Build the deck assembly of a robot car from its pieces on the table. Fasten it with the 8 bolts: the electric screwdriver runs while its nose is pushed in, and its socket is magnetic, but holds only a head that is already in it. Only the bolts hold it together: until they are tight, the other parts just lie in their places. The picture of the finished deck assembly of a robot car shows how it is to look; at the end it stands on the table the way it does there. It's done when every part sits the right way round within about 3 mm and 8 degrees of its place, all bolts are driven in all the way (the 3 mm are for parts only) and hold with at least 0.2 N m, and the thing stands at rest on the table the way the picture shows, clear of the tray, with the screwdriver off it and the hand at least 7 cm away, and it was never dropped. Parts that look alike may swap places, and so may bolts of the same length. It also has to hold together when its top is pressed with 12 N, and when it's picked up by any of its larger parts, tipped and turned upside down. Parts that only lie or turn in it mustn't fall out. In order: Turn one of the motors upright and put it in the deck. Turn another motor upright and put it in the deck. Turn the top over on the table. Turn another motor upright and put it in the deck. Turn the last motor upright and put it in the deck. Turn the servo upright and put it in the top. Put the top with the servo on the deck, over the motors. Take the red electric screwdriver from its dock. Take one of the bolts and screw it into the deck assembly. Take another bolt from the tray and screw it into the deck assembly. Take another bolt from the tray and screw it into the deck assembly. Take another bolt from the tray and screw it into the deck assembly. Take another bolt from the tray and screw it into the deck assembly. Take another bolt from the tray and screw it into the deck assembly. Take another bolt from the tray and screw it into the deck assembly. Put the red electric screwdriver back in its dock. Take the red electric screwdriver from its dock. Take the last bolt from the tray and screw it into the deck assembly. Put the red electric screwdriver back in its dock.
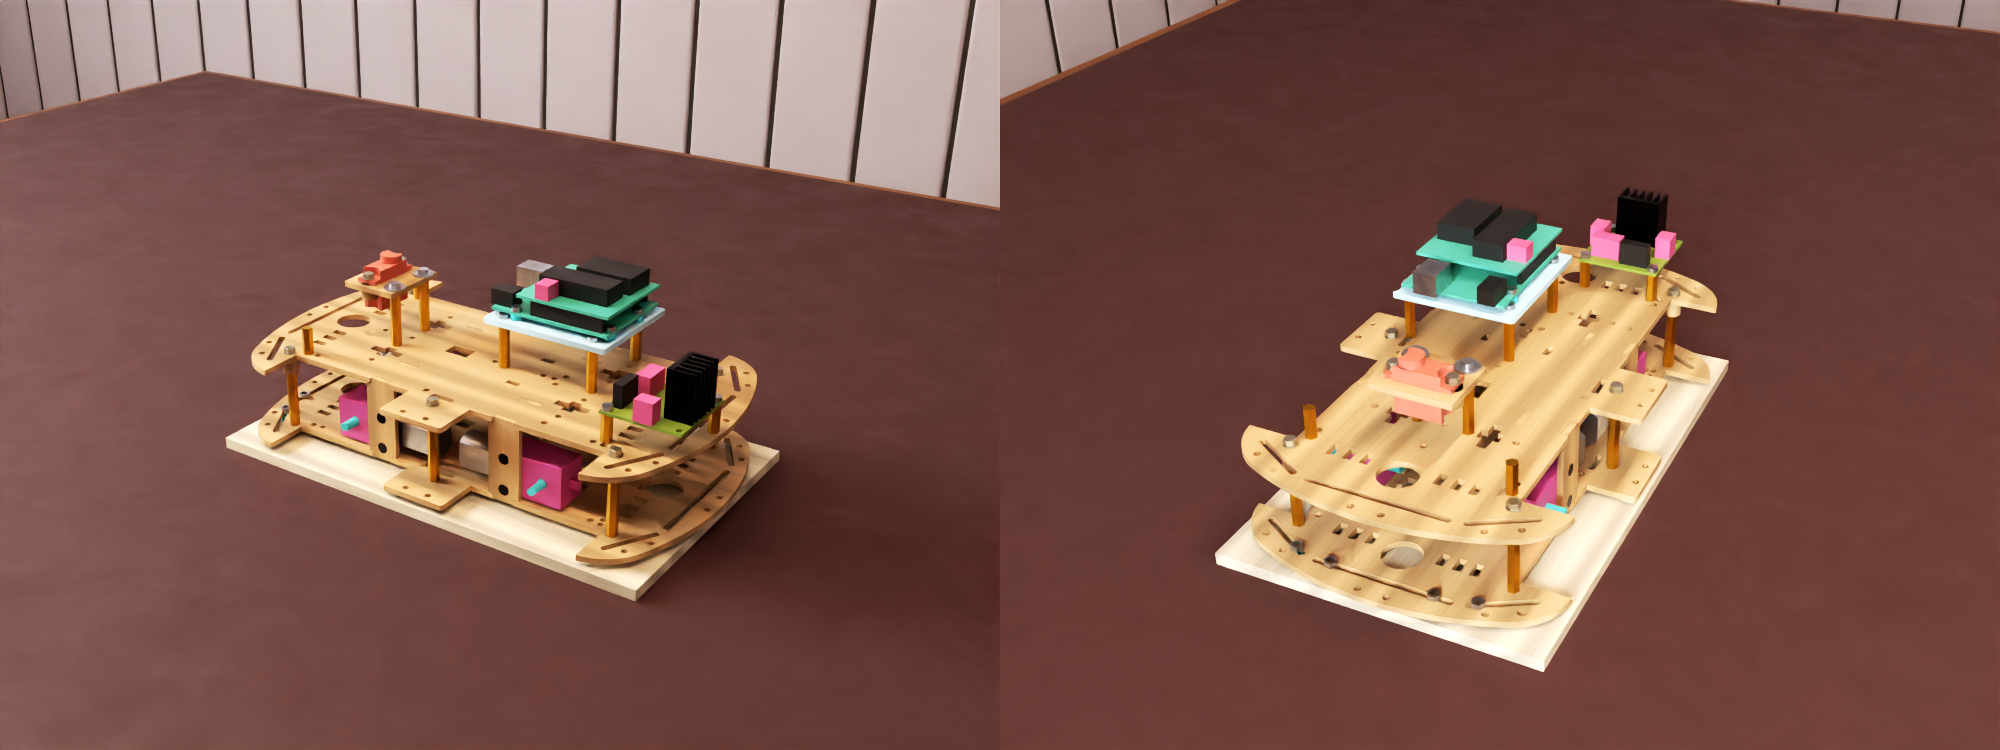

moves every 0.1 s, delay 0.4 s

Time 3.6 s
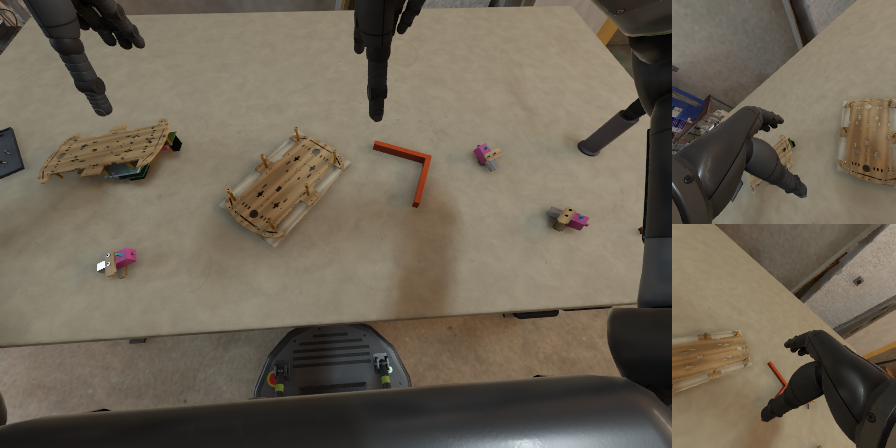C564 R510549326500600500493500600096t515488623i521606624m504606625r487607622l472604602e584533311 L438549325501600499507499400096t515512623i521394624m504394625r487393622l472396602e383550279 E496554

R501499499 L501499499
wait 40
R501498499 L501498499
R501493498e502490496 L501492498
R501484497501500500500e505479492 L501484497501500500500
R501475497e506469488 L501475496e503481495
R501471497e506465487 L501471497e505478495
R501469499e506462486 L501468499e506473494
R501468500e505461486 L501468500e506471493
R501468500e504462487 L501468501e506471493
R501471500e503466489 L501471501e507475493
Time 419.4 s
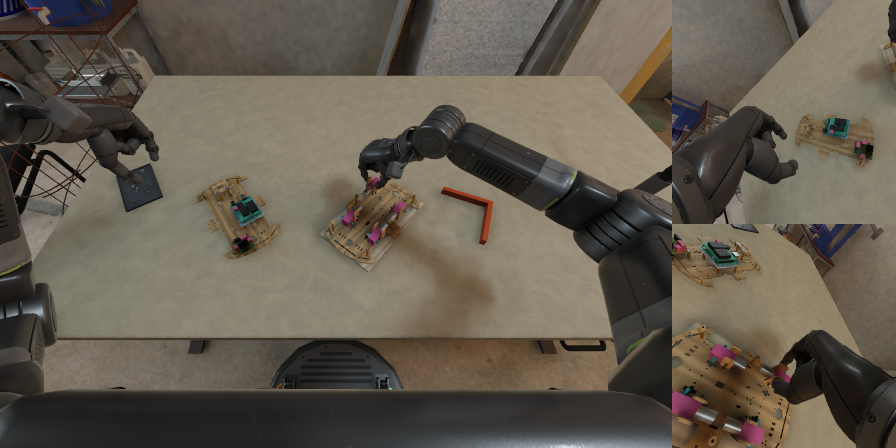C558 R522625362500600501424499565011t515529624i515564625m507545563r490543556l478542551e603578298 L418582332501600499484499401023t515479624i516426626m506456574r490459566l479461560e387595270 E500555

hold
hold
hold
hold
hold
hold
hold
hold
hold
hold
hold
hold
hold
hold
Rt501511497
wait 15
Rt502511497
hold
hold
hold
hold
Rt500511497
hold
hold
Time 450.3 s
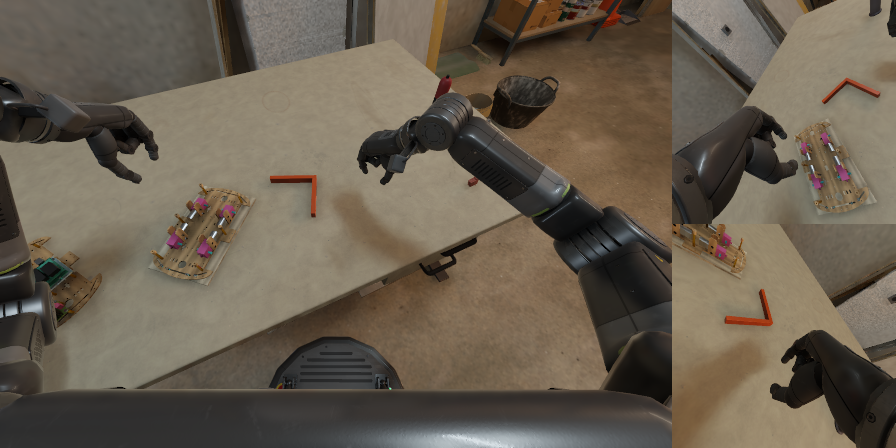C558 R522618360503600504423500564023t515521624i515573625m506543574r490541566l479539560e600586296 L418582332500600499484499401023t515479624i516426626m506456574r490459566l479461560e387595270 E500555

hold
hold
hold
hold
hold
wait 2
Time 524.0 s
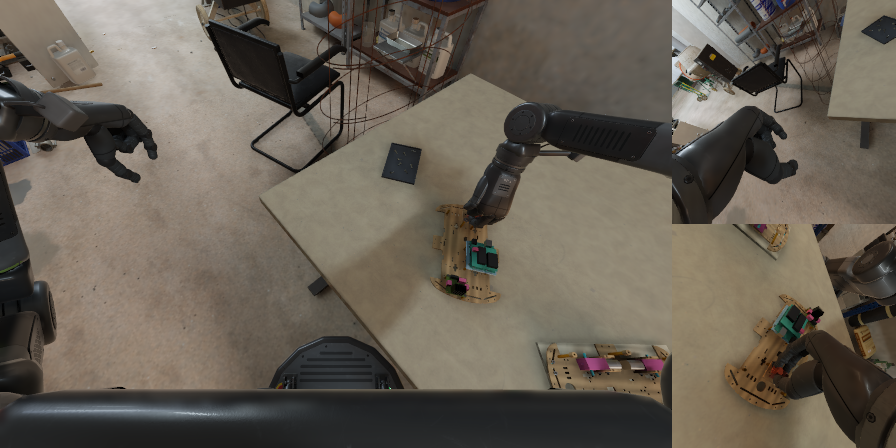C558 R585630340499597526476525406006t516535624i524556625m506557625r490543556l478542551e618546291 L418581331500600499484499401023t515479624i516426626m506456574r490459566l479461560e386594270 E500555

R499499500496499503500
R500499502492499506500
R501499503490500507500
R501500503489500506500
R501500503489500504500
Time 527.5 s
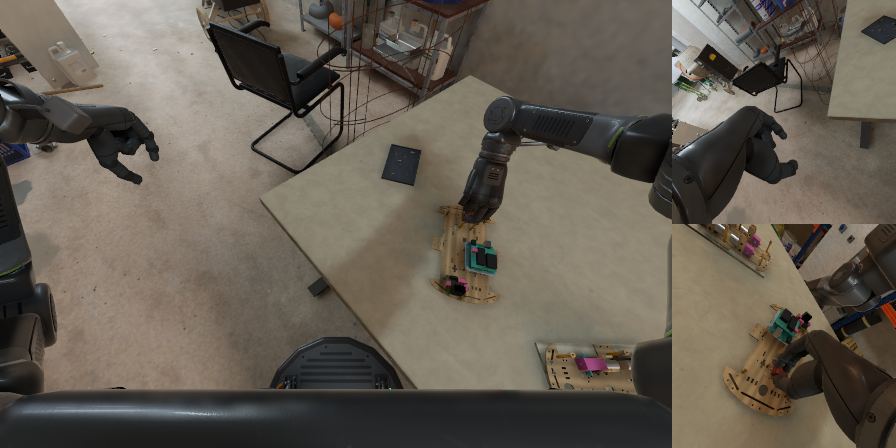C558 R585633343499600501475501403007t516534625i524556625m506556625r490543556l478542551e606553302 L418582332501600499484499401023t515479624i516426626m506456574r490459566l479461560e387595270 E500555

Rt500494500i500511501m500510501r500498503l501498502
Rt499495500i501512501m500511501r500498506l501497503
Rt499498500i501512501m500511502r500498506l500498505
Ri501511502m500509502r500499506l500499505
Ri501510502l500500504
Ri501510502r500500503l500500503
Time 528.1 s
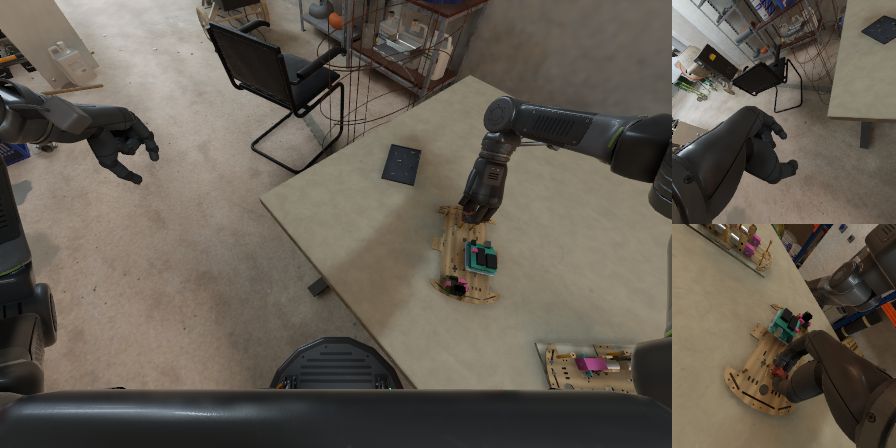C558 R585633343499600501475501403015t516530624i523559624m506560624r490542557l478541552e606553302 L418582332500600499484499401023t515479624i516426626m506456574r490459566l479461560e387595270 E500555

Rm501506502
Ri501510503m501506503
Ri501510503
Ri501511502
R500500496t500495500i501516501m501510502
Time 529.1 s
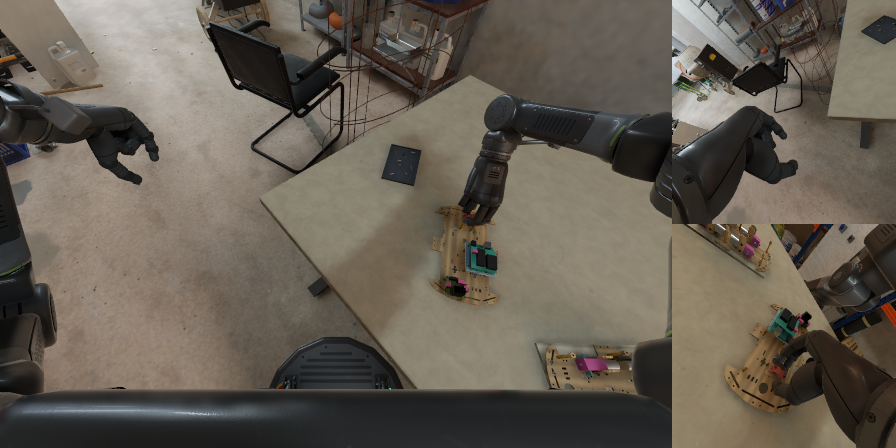C558 R585632342499600501475501403034t515525624i524575626m507573626r490540566l479539559e606552302 L418582332500600499484499401023t515479624i516426626m506456574r490460566l479461560e387595270 E500555

Ri500495500
Ri500498500
Rm500499500
hold
hold
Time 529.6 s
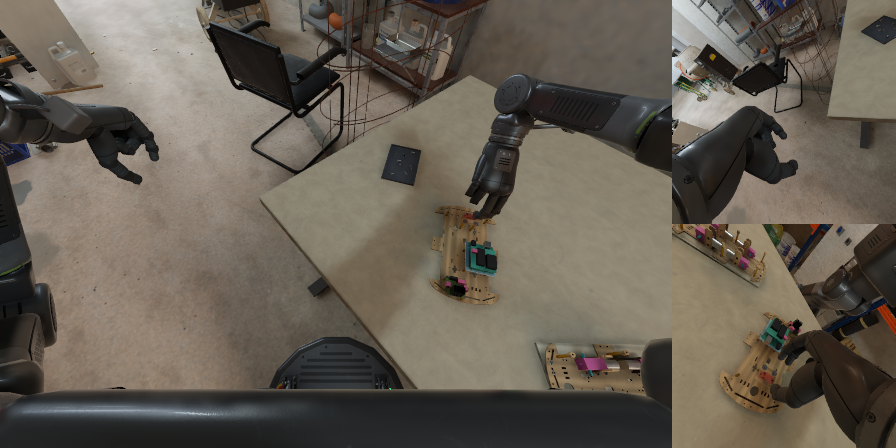C558 R585622342499600501475501403039t515520624i524574625m506574626r490540566l479539559e609548300 L418582332500600499484499401023t515479624i516426626m506456574r490460566l479461560e387595270 E500555

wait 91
R500499498500501500500t500497501i500502500m500502500
R500499493500511500500e508497493
R500499486500523500500t500498500i500502500m500502500
R500499482500531500500t500498500i500503500m500503500
R500500481500533501500t500499500i500501500m500501500e528499471
R500500481500533501500t500496500i500504500m500504500
R500499481500532500500t500499500i500501500m500501500
R499498481500532500500t501495500i500505500m500505500
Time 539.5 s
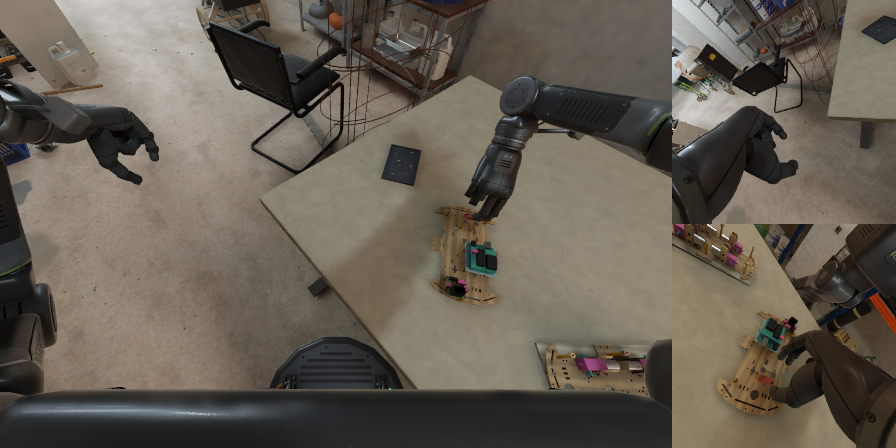C558 R584622340500600501461501408043t515518625i524575626m506575626r490540566l479539559e612547297 L418582332501600499484499401023t515479624i516426626m506456574r490460566l479461560e387595270 E500555

R499499481500532501500t501499500i500501500m500501500e523498463
R499499481500532501500t500494500i500506500m500506500
R499499482500532501500t500498500i500501500m500501500
R499500482500532500500t500494500i500506500m500506500
R499501482499532500500t500498500i500502500m500502500
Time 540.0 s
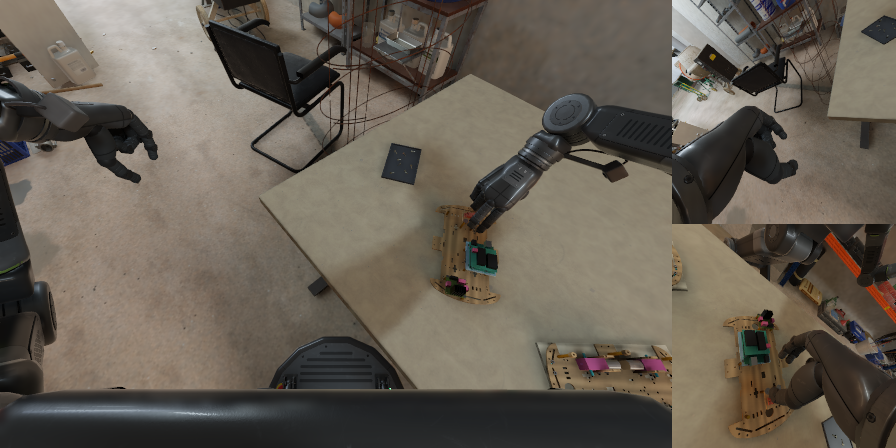C558 R584622330500600501417501444050t515515625i524579626m506579626r490540566l479539559e626546281 L418581332500600499484499401023t515479624i516426626m506456574r490460566l479461560e386594270 E500555

R499500482499531500500t500494500i500506500m500506500e511503458
R499500483500529500500
R499499488500519500500i500503500
R499501494500508501500
hold
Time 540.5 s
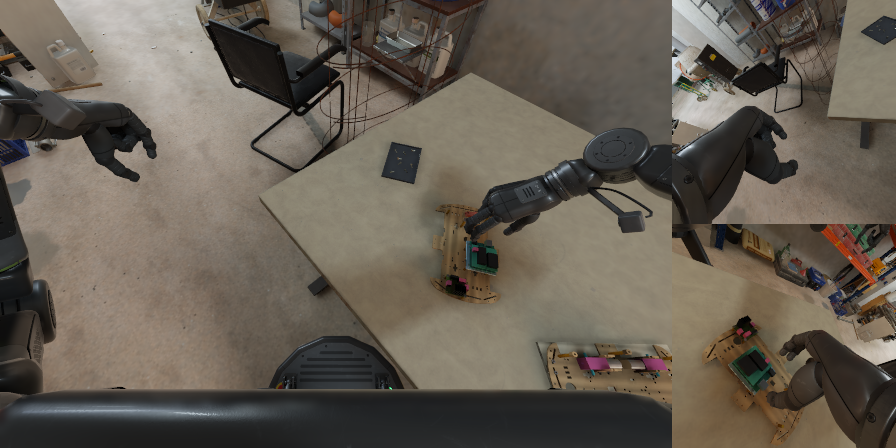C558 R583621321501600500400501498062t515508625i524586626m506586626r490540566l479539559e635547260 L418581331500600499484500401023t515479624i516426626m506456574r490460566l479461560e386594271 E500555

hold
R500499500
hold
hold
hold
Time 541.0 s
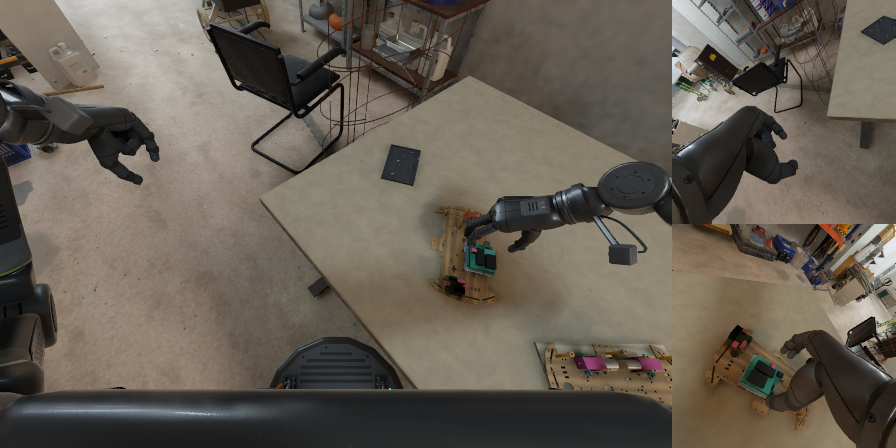C558 R582623317500600500403500526070t515504625i524589626m506589626r490540566l479539559e638549249 L418582332500600499484500401023t515479624i516426626m506456574r490460566l479461560e386595270 E500555

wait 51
R500503500m500499500
R500511501t500505500i500498500m500497499r500500499l500500499
R500517501t500511500i500495500m500494499r500500497l501500497
R501519501t501516499i499492500m500492499
R501517500t500496500i500501500m500502501r500500501l500500502
R501515499500500499500m500505501l500500502
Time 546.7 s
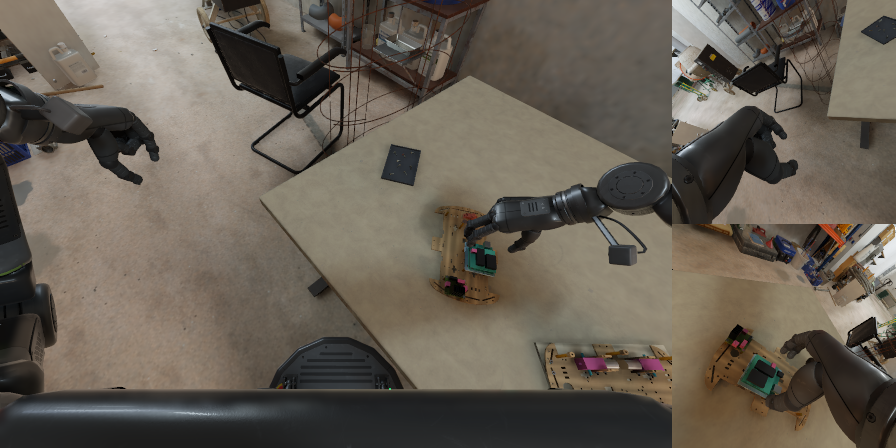C558 R582624317500600500403500526070t515504625i524589626m506589626r490540566l479539559e638549249 L418582332500600499484500401023t515479624i516426626m506456574r490460566l479461560e386595270 E500555

R500512499m500505500
Rr500500501l500500501
hold
hold
hold
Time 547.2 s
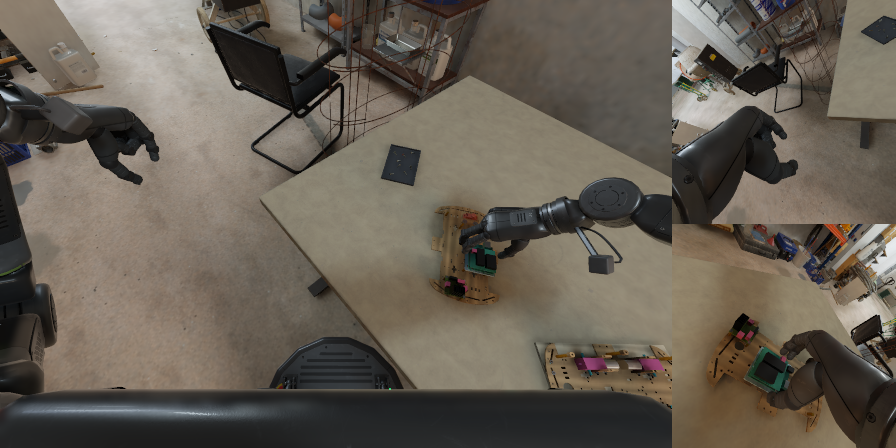C558 R583633317500600500403500526065t515507625i524587626m506587626r490540565l479539559e637550253 L418582332500600499484500401023t515479624i516426626m506456574r490460566l479461560e386595270 E500555

hold
Ri500499500m500498500
Rt500503500i500496500m500495500
Rm500495500
Ri500496500m500495500
Rt500503500i500496500m500495500
Ri500496500m500495500
Rt500503500i500495500m500495500
Rt500503500i500495500m500501500
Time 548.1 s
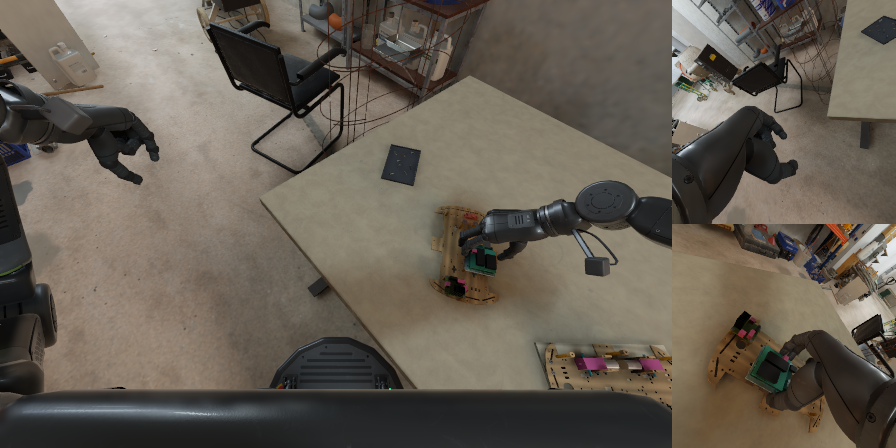C558 R583634317501600500403500526062t515507625i524585626m506584625r490540566l479539560e637550253 L418582332500600499484500401023t515479624i516426626m506456574r490460566l479461560e386595270 E500555

Rt500503500i500495500m500501500
Rt500504500i500500499
Rt500504500
Rt500504500
Rt500502499i500497500m500498499
Rt500506499i500494500m500496499r500500498l500501498
Rt500509499i499493500m500495499r500500497l501500497
Rr500500497l501500497
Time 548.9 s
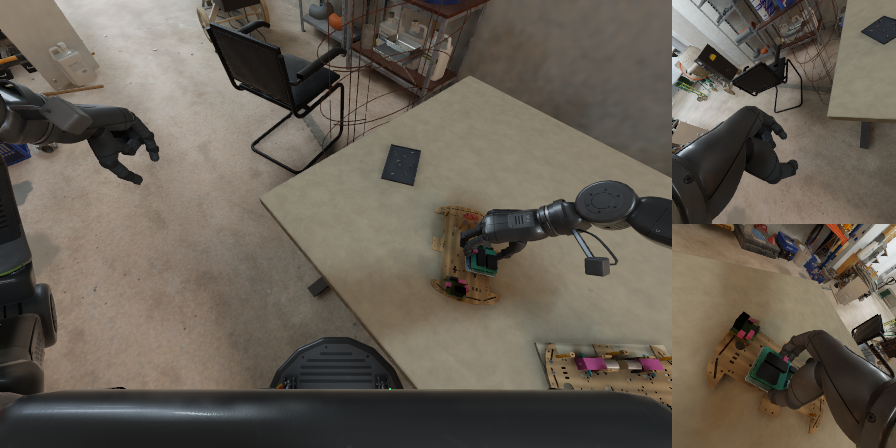C558 R583634317501600500403501526051t515514625i524579625m506581625r490540566l479539560e637550254 L418582332500600499484500401023t515479624i516426626m506456574r490460566l479461560e386595270 E500555

Rt501510499i499493500m500495500r500500497l500500497
Rr500500497
Ri500494499r500500497l500500498
Rr500500497l500501498
Rl500501498
Rr500501497l500501498
Rl500501498
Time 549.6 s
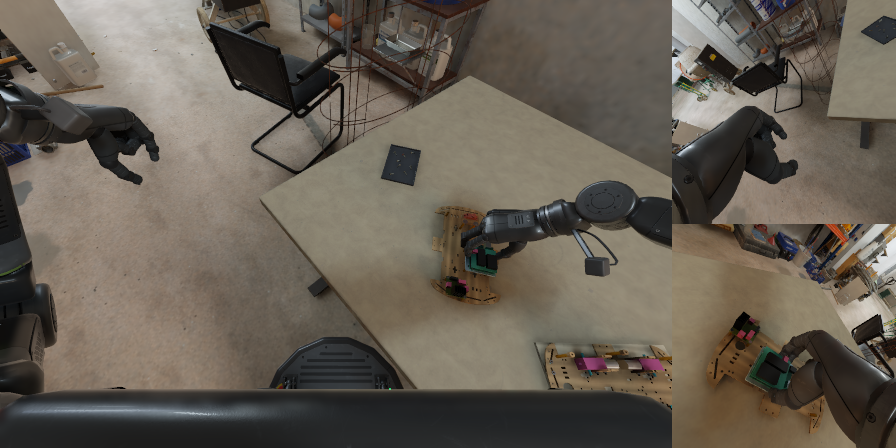C558 R583634317500600500403500526047t515515624i523577626m506578625r490540561l479539555e637550254 L418582332500600499484500401023t515479624i516426626m506456574r490460566l479461560e386595270 E500555

hold
Rr500501499l500501499
hold
Rr499502499
hold
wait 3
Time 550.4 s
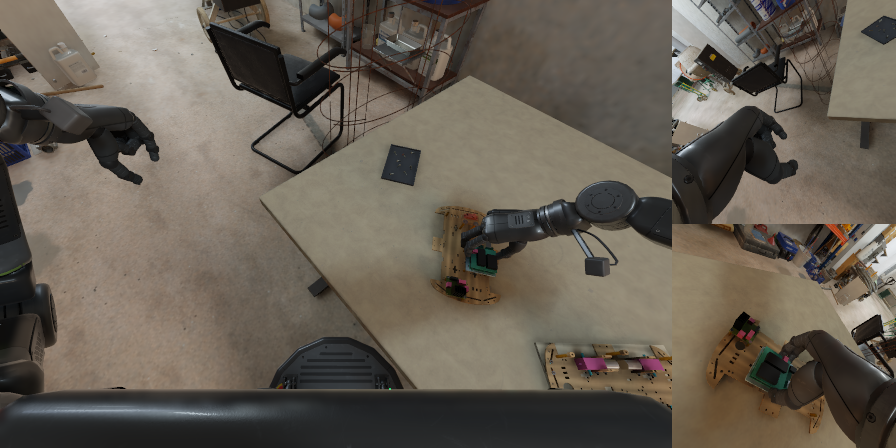C558 R583634317500600500403500526047t515515624i524577625m506578625r490543556l478542551e637551253 L418582332500600499484500401023t515479624i516426626m506456574r490460566l479461560e386595270 E500555

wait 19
R500490499
R501476499
R500461500
R499453500
R498455500m499496498
R499465501t502510499
R500479502
R500490501t501510499m500496499
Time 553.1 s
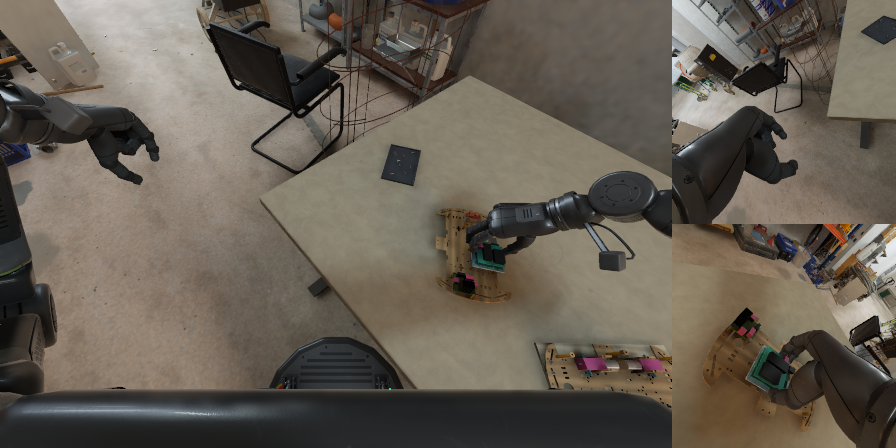C558 R583626317500600500403500526047t515515624i524577625m506578626r490543556l478542551e638550250 L418582332500600499484499401023t515479624i516426626m506456574r490460566l479461560e386595270 E500555

hold
hold
Rt500510499
hold
B500500498
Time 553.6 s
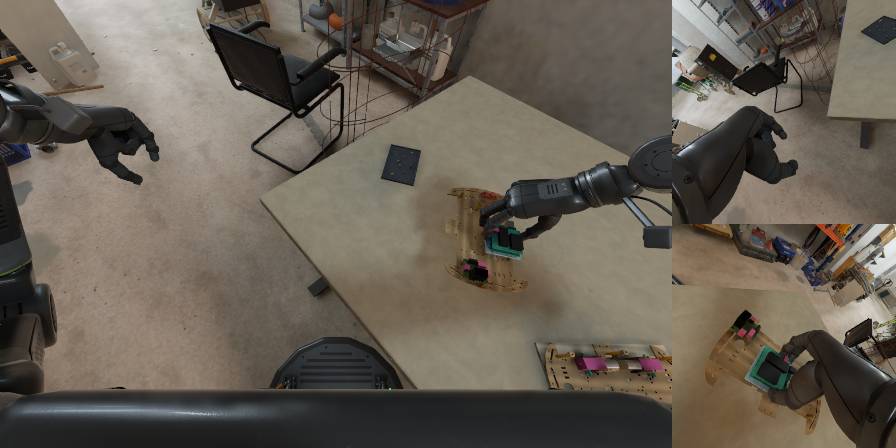C558 R583611318501600500403501526047t516515624i524577625m506578625r490543556l478542551e638549246 L418582332500600499484500401023t515479624i516426626m506456574r490460566l479461560e386595270 E500555

B502502489
B504506475
B507509460
B509511447
B511513438
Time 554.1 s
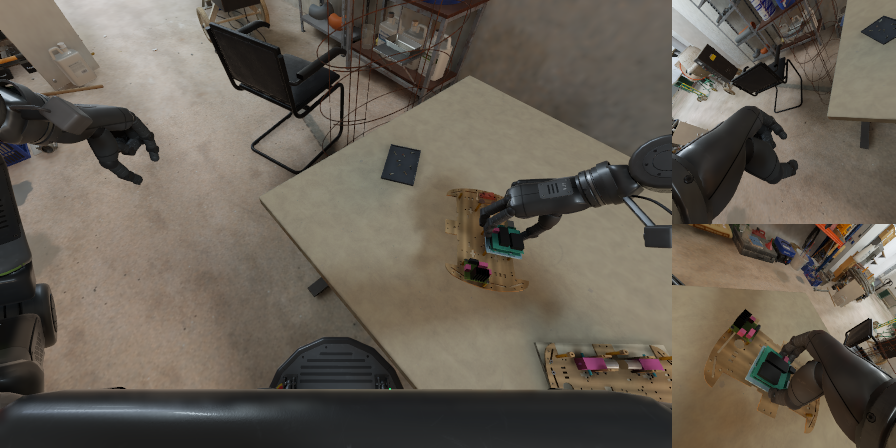C558 R583611318501600500403501526047t515515624i524577625m506578625r490543556l478542551e638549246 L418582332500600499484500401023t515479624i516426626m506456574r490460566l479461560e386595270 E500555

B512514433
B513514430
B512514432
B510512440
B509510449
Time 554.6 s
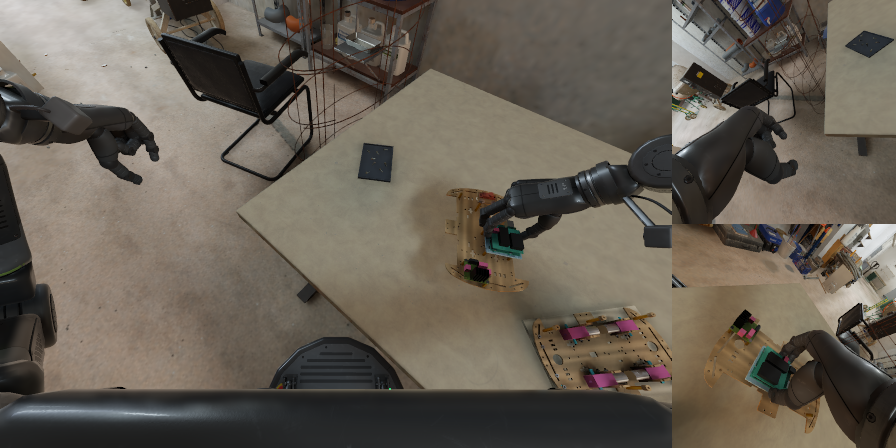C558 R583611318501600500403501526047t515515624i524577625m506578625r490543556l478542551e638549247 L418582332500600500484500401023t515479624i516426626m506456574r490460566l479461560e386595270 E500555

Rt500510499 B507508462
B504505477
B501502490
B500503489
B501506476
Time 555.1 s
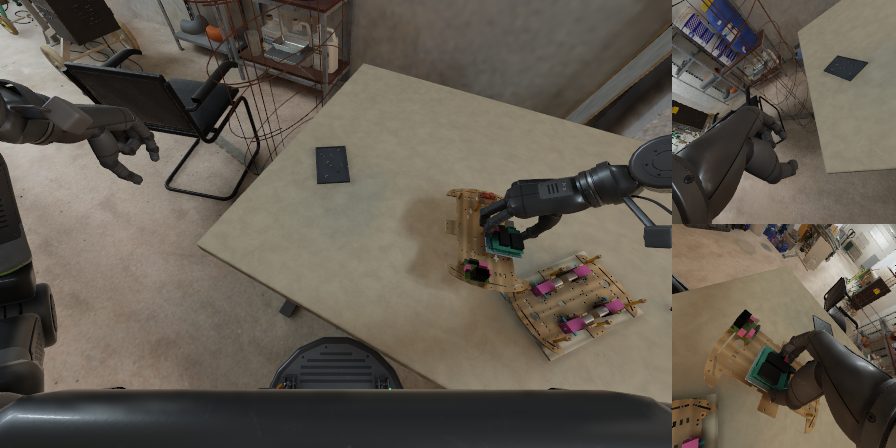C558 R583611317501600500403501526047t515515624i524577625m506578625r490543556l478542551e639549246 L418582332500600499484499401023t515479624i516426626m506456574r490460566l479461560e387595270 E500555

B503511459
B504515447
B504517438
Ri499494499 B505518432
Rt501510499 B505518431
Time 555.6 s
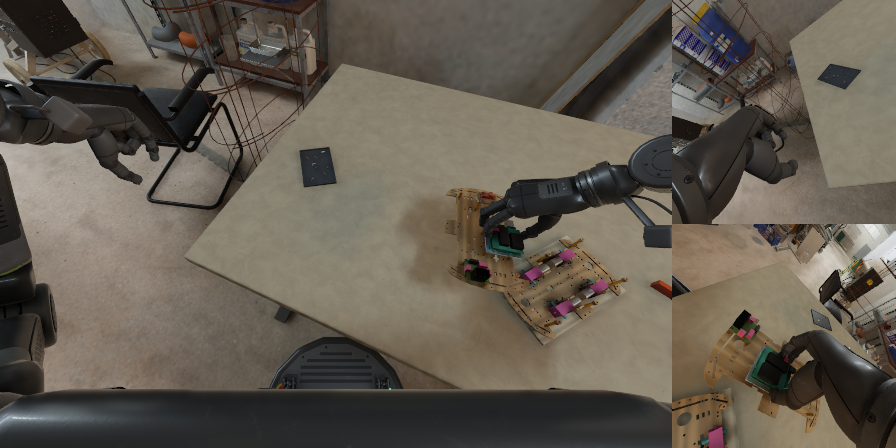C558 R583611318500600500403500526047t515515624i524577625m506578625r490543556l478542551e637549247 L418582332500600500484500401023t515479624i516426626m506456574r490460566l479461560e386595270 E500555

B505518433
B504516441
B504513451
B503509464
B501505480
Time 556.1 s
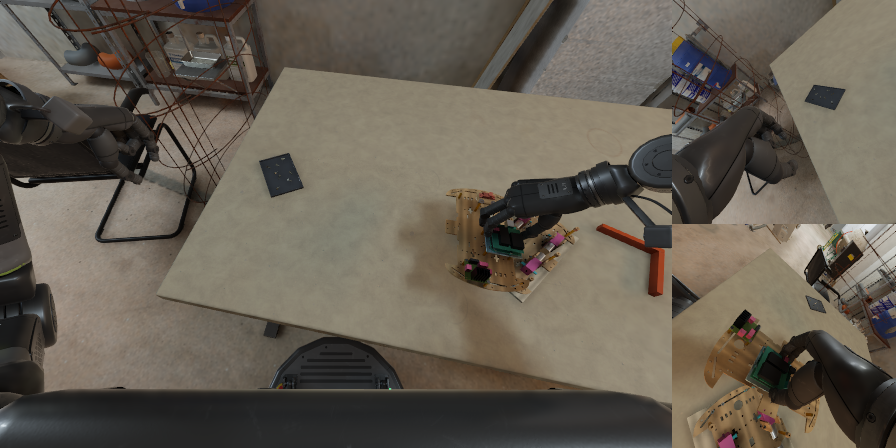C558 R583611318501600500403501526047t515515624i524577625m506578625r490543556l478542551e638549247 L418582332500600499484500401023t515479624i516426626m506456574r490460566l479461560e386595270 E500555

hold
hold
hold
hold
hold
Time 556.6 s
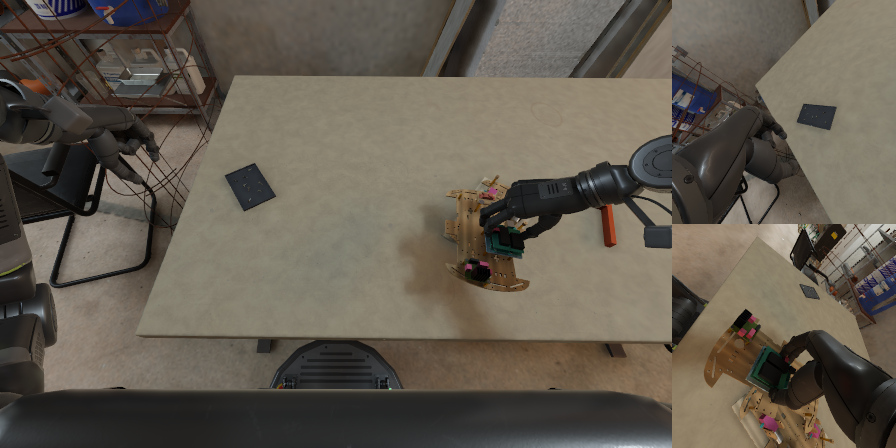C558 R583611317501600500403501526047t515515624i523577625m506578625r490543556l478542551e639549246 L418582332501600499484499401023t515479624i516426626m506456574r490460566l479461560e387595270 E500555

hold
hold
hold
hold
hold
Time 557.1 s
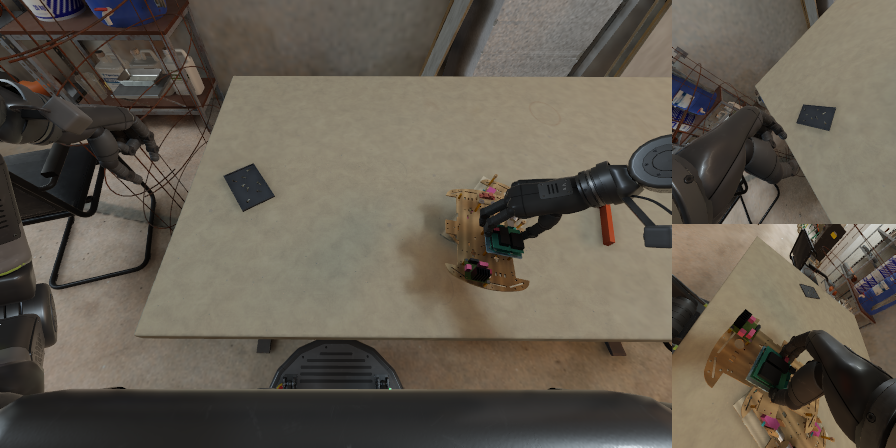C558 R583611318501600500403501526047t515515624i523577625m506578625r490543556l478542551e638549246 L418582332500600499484500401023t515479624i516426626m506456574r490460566l479461560e386595270 E500555

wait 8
R500494500
R500482501
R500467502
R500454503
R501445503
R502442503
R503443504
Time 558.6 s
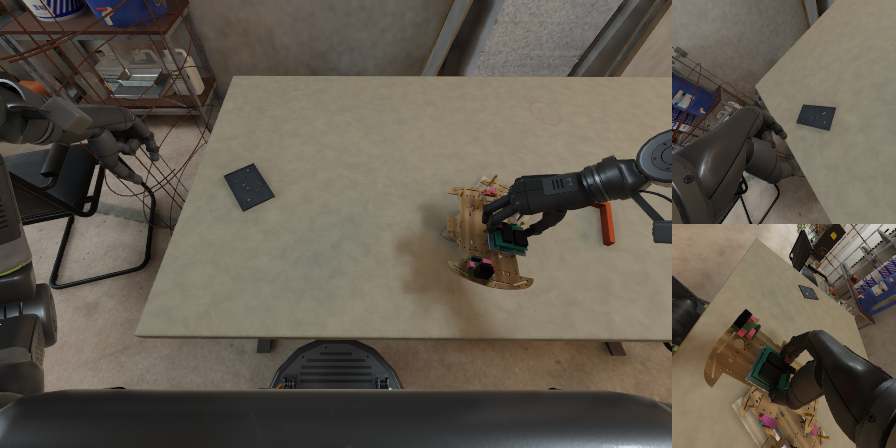C558 R583607318501600500403501526047t515515624i523577625m506578625r490543556l478542551e638549246 L418582332500600499484499401023t515479624i516426626m506456574r490460566l479461560e386595270 E500555

R504445506
R504451508500502500500
R503466509500508500500
R503482509500514500500
R503492507500518500500
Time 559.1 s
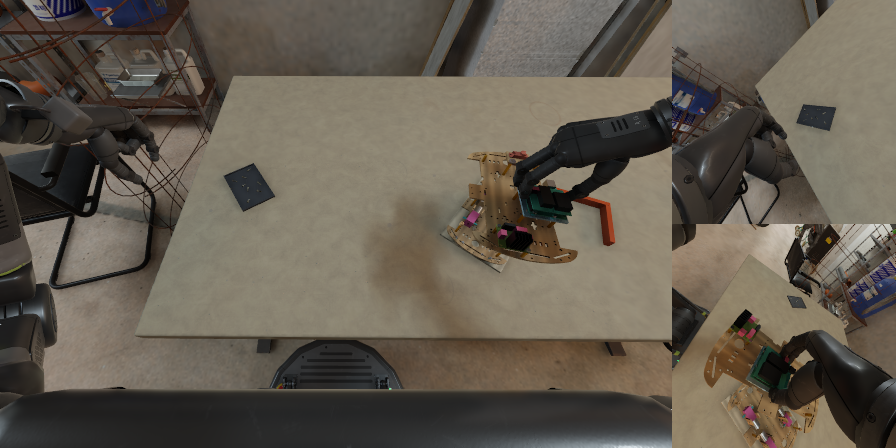C558 R584580320500600500403500526047t515515624i523577625m506578625r490543556l478542551e638546247 L418582332500600499484500401023t515479624i516426626m506456574r490460566l479461560e386595270 E500555

R502495505500520500500
R501496504500521500500
R501496505500521500500
R502496506500520500500
R502496506500520500500
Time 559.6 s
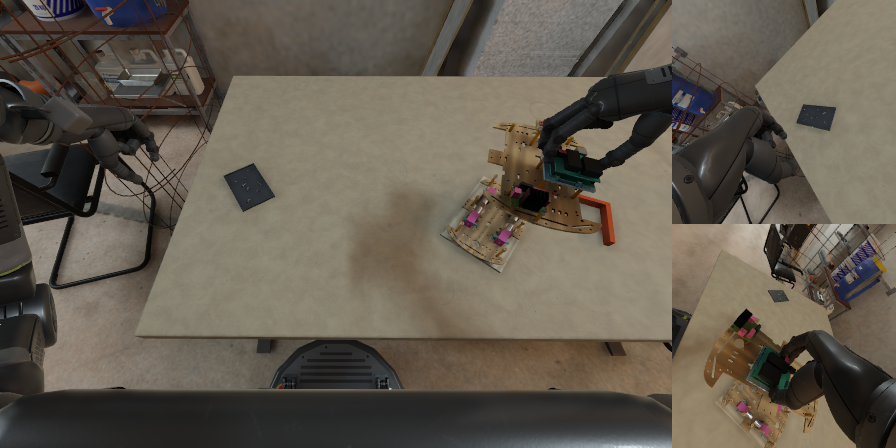C558 R586568324501600500411500545047t515515624i523576625m506578625r490543556l478542551e638544250 L418582332500600499484499401023t515479624i516426626m506456574r490460566l479461560e386595270 E500555

R501497506501520500500
R501498505501520500500
R502498505500521500500
R503498505500521500500
R503498506500520500500
